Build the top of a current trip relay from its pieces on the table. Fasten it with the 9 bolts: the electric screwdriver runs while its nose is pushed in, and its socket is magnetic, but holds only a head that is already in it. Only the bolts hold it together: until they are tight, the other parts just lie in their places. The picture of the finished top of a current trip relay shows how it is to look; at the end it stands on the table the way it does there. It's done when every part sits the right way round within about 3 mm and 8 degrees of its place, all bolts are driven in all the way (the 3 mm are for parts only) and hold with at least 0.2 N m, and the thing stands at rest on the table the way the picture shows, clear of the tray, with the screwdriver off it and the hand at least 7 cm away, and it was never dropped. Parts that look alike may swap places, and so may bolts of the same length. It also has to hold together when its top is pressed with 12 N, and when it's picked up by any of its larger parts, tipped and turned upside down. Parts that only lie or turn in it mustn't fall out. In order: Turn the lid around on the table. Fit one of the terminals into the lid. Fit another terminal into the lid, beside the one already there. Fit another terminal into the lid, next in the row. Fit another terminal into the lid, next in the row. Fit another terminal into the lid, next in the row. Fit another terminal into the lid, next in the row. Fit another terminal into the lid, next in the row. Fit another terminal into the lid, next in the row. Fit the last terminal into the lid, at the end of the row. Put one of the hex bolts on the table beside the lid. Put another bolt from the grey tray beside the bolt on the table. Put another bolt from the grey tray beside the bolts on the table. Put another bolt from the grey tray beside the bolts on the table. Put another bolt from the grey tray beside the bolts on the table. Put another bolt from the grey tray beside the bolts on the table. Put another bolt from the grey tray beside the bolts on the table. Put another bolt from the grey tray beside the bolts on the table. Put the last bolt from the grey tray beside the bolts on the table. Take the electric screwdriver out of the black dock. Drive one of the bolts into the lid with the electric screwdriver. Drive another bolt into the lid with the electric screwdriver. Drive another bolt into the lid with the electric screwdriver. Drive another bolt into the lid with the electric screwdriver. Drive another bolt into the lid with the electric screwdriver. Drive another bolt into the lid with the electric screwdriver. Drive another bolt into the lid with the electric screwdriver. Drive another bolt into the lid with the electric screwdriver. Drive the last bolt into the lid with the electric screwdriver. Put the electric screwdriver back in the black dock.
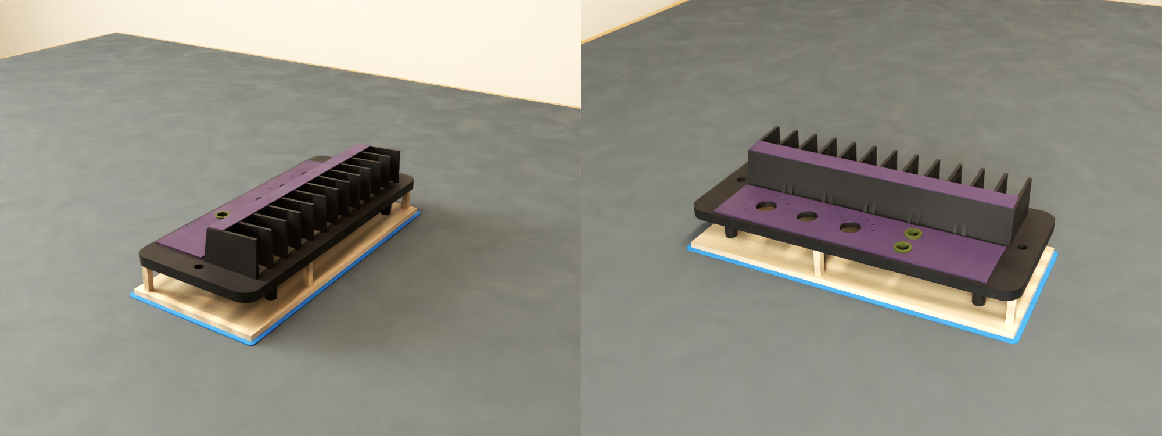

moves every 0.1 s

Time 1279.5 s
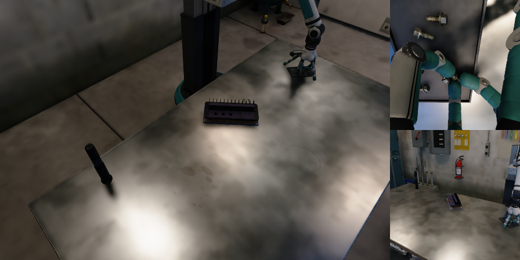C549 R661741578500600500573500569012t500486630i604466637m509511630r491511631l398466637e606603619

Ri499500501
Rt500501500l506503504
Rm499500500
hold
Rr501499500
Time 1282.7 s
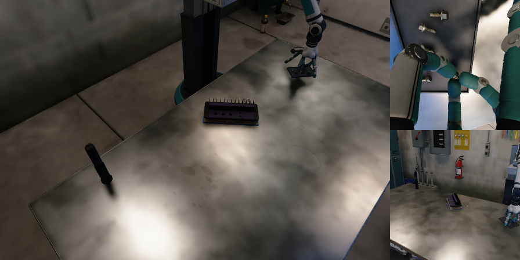C549 R661736578500600501573500568009t500488631i599468641m508510631r492510631l405469642e605600620

R484498491500510500500
R474498485500516500500r503499499
R466498480500522500500
R460499476500526500500
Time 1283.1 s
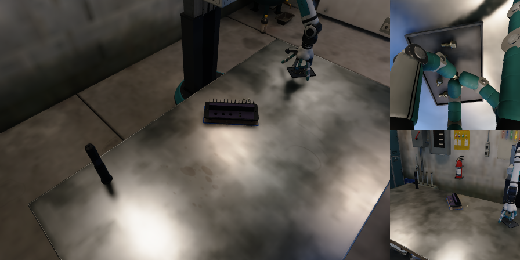C549 R652736572500600501586500551009t500488631i599468641m509510631r492510632l405469642e600597616

R457499474500529500500m497499499
R454499474500529500500t500501500
R454498474500529500500
R453496474500529501500
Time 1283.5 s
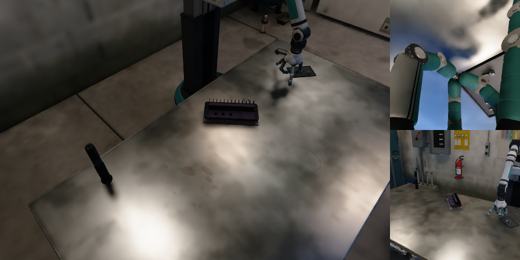C549 R634736560500600501599500510009t500489631i599468641m508510632r492510632l405469642e591593608

R453496474501529501500m497499498
R454497474500529501500
R456498474500529501500
R456498476500529501500
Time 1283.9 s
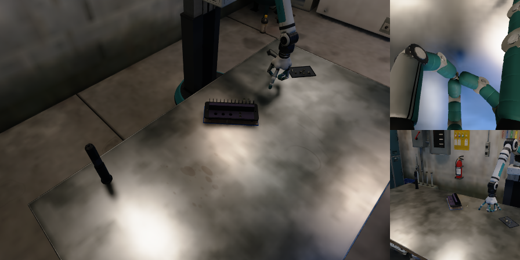C549 R615735549500600501595501468009t500489631i599468641m508510632r492510632l405469642e581592601

R455497476500530501500
R454498475500529501500
R454499473500529500500
R455500473500529500500
